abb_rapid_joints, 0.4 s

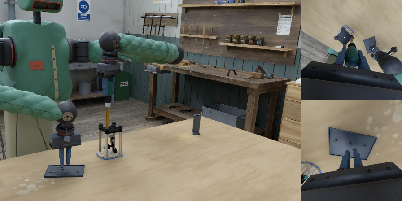R joints 91 41 -110 116 -95 73 82, 643 -117 802, -7 0 -100, -12 -99 1, 12. L joints 93 41 -82 121 97 -97 104, 630 87 1067, -1 -1 -100, 40 -92 0, 34. Torso joints 635. Camera 1699 -584 1344, -74 63 -24, 64 77 5
T_ROB_R: MoveAbsJ [90.6,40.7,-110.3,116.0,-94.7,72.5,82.2], vmax, fine, tool0;
T_ROB_R: g_MoveTo 11.8;
T_ROB_L: MoveAbsJ [92.7,41.0,-81.6,120.9,97.0,-97.4,104.3], vmax, fine, tool0;
T_ROB_L: g_MoveTo 34.1;
Set_torso [634.5];

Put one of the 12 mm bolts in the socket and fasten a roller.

T_ROB_L: MoveAbsJ [92.9,41.5,-81.5,121.8,96.8,-97.0,113.1], vmax, fine, tool0;
T_ROB_L: g_MoveTo 24.1;
